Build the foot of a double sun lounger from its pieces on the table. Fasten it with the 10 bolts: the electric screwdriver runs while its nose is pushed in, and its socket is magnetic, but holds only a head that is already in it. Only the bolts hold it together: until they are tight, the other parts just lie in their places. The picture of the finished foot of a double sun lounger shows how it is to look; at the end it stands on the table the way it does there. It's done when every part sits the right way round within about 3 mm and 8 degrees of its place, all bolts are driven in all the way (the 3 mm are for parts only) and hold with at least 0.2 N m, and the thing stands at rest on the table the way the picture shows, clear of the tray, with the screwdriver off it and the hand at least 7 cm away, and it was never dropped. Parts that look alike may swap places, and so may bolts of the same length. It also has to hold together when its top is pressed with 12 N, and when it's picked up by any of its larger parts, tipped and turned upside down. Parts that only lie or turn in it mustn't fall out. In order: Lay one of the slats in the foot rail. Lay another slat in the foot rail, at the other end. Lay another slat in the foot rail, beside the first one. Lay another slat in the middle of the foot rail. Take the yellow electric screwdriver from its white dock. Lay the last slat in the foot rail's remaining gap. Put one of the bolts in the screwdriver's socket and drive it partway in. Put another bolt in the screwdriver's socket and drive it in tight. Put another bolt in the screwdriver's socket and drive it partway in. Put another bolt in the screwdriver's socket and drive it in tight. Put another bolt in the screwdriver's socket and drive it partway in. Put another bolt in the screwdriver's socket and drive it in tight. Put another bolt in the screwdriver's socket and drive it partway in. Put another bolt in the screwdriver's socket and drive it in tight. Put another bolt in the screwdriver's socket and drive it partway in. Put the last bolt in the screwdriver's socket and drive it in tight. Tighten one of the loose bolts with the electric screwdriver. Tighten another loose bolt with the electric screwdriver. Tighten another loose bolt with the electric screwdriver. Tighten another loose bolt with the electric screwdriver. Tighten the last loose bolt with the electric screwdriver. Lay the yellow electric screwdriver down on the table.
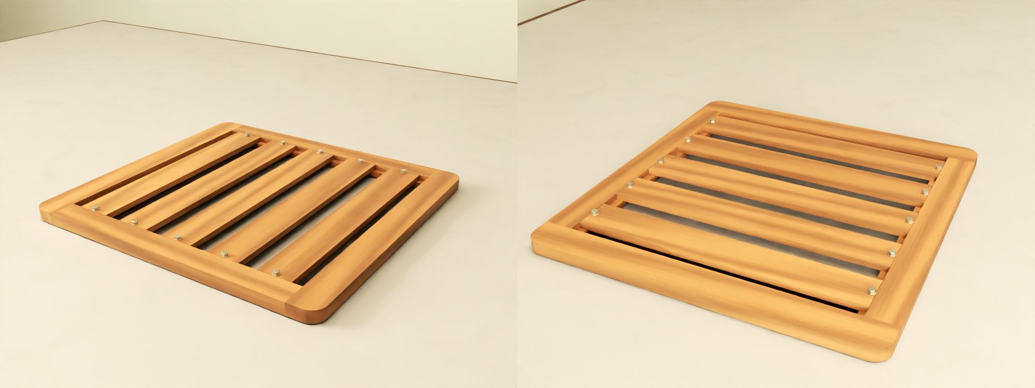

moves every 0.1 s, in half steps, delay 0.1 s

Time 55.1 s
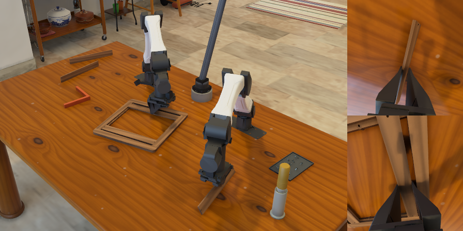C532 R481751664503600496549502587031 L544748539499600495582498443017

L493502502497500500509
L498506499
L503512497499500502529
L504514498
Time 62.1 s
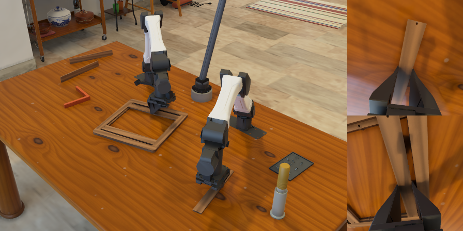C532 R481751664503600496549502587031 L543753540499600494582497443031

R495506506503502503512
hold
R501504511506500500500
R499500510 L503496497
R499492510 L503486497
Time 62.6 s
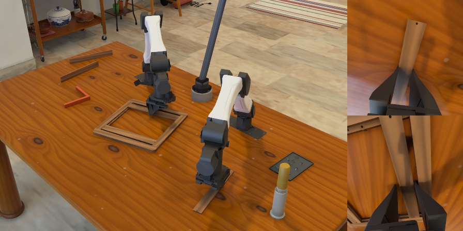C532 R480751663501600496549503587043 L543753540499600494582497443031

R499476510 L500468500
R495458509504502498500 L499452502
R482448505503510497497 L485444505500506500500
R459450499498520496500 L464448511500514500500
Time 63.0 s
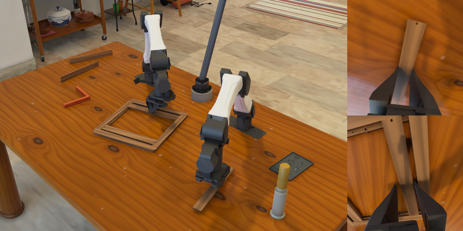C532 R480748663501600497550502587043 L543748540499600494582497443031

R429462494492530493500 L436462521500526500500
R402478491489540491500 L413478533500536500500
R383488494488546492496 L398490544500542500500
R377492499487550494500 L393492553500544500500
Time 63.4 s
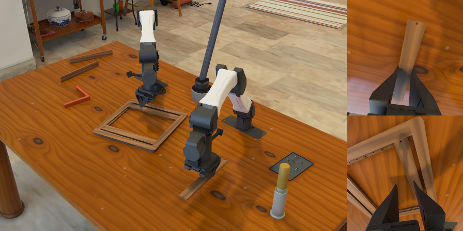C532 R465741662505600492567503574036 L530741544498600494571498430031

R374494507486550495500 L395492560502544501500
R378496513486548495500 L396496568502546501500
R380496522486548495496 L396500574500546500500
R385492532484546497500 L400500578500544500500
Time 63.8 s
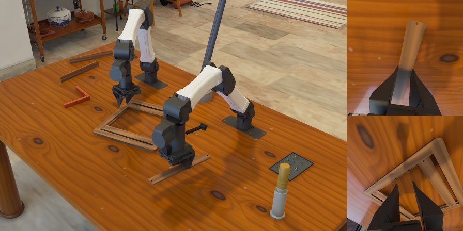C532 R442740664503598482587506549032 L509740556495600495548498412031

R387490542486546498500 L404500583500544500500
R393490550487546499500 L411502590501544498500
R395490560486546501496 L415504598501544498500
R398490565485546502500 L419504602500544500500
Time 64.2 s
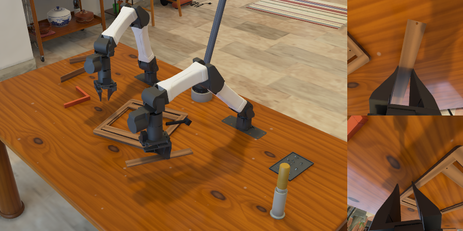C532 R421738672497596474597509521028 L491740571493600496522498402031

R401490571485544502500 L423504603500544500500
R406490574487544502500 L432502605500544500500
R411492581487542502500 L441500610500544500500
R411494587488542505500 L449498620500544500500
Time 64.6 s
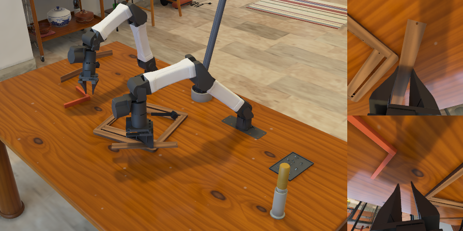C532 R402737686487594468599511492028 L477740591492600498494498400031

R417498592486542507500 L453500624501542498500
R429502597486542507500 L456498621500542500500
R436504604488542508500 L460500619500542500500
R439506606488540508500 L468504613500538500500
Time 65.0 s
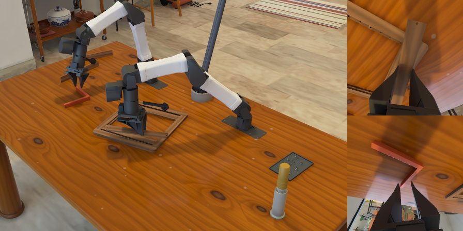C532 R389737701475591466594514468028 L469740611491600500471498404031

R444506607489540509500 L478514592500532500500
R452506607489540509500 L490528563500522500500
R459506611492540509500 L497534534502514501500
R466504619492538509500 L500530516
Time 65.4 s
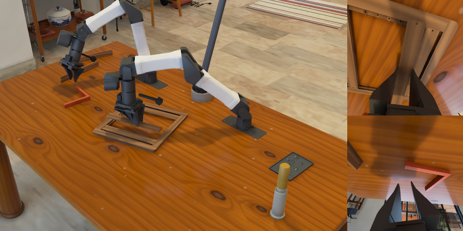C532 R378738721462587469582516444028 L465742628491600502452497412031

R470500625492538512500 L500518506
R477498626492538512500
R486498623492538512500
R494496619495538512500
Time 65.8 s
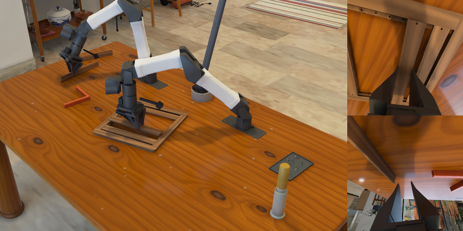C532 R372739747448582477562518423028 L465747630491600503450498414031

R503496622495538512500
R510496623495536512500
R517500624497536513500
R524500622497536513500
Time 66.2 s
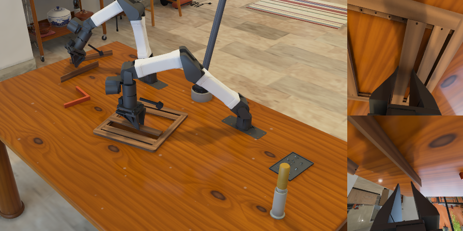C532 R373738770438578489541519411028 L465747630491600503450498414031

R528502614498534511500
R530504609499532510500
R529514592499526510500
R525532569499520507500
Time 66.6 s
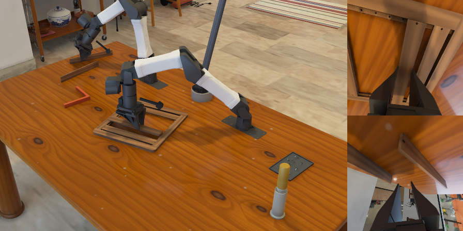C532 R379739792432573503519521404028 L465747630491600503450498414031

R518542540499512504500
R508538515
R502528504
hold
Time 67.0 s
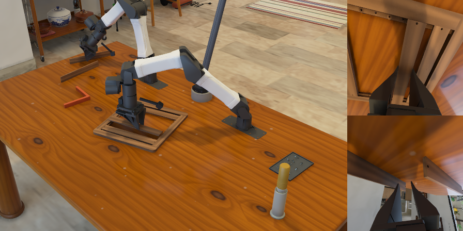C532 R382745799431572508512522403028 L465747630491600503450498414031

hold
hold
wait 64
R497496497 L499500502
R498486496 L496504502
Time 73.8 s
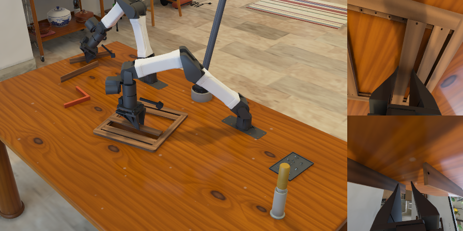C532 R382747799431572508512522403028 L465747630491600503450498414031

R498474493500498497500 L497508500
R493464486501494490500 L498512499
R488468474503488479500 L503514500
R483482453505478464500 L505510497
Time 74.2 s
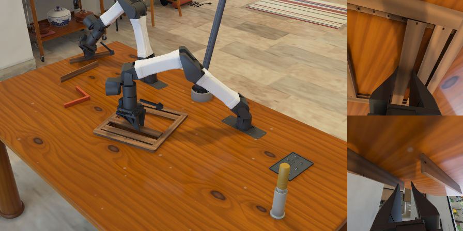C532 R381742797433574506515521403028 L465749630491600503450498414031

R481496433507468453500 L507504495
R486500419509458444500 L505502497498500499500
R491500416513454442500 L506504500
R497496415515452444500 L506506500497500495500
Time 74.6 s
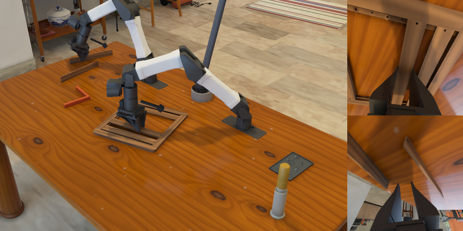C532 R377740785458591499540517410028 L466750629491600502450497414031

R502496422516452445500 L506508500
R508496433514456451500 L504508498497498495500
R511500448512464462500 L504506498
R509504468508476475500
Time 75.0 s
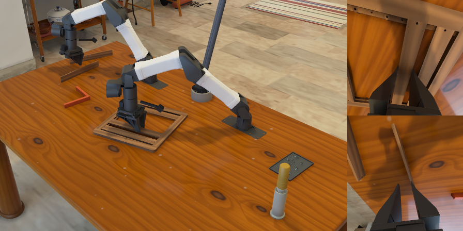C532 R378740770493600500570506429028 L466751630492600501450497414031

R506512484 L504504498
R502520494502494494500
R501528498
R500532503
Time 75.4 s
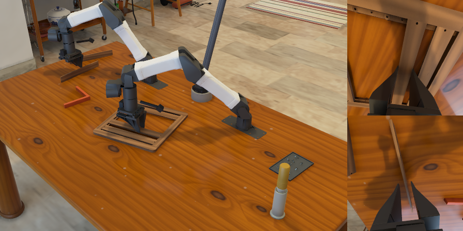C532 R379743767498600502574503433028 L466751630492600501450497414031

R502530501502500501500
R507522495
R514514491502502501489
R517504486
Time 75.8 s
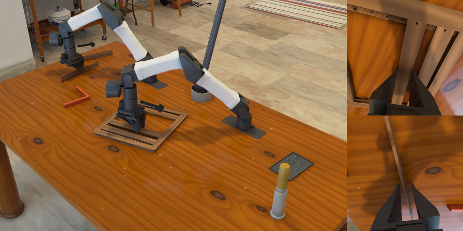C532 R380747766498600502574503433026 L466751630492600501450497414031

R517502486
R512500489
R505502494500500500509
R500506500
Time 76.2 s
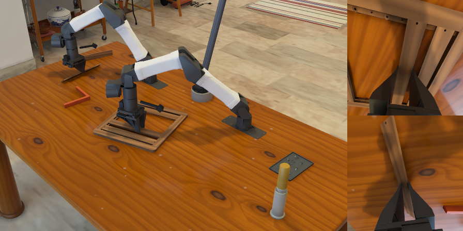C532 R382748764498600502574503433025 L466751630492600501450497414031

R499512502500500500525
R499516502
R499520502
R499520502
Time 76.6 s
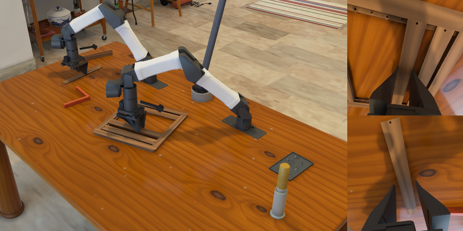C532 R382750765498600502574503433050 L466751630492600501450497414031

R499518502
hold
R500506500500500500486
hold
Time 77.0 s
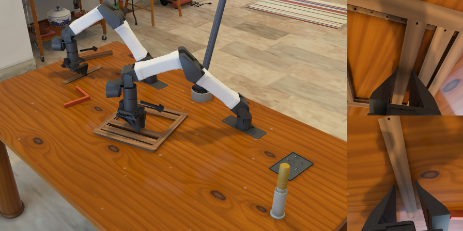C532 R382752765498600502574503433037 L466751630492600501450497414031

hold
hold
R500502500500500500464
hold
